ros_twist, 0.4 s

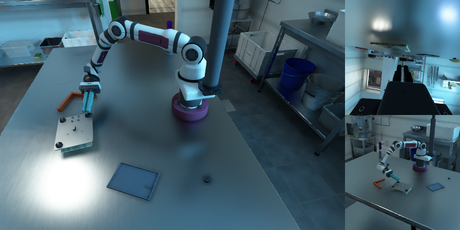R 450 -7 68, 10 96 -25, -99 10 -2, 6. Camera 218 646 588, -15 -72 -68, -98 20 0

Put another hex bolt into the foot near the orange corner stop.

twist: {linear: {x: 0.001, y: 0.003, z: -0.005}, angular: {x: 0.00, y: 0.00, z: 0.00}}
gripper: {position: 0.000}
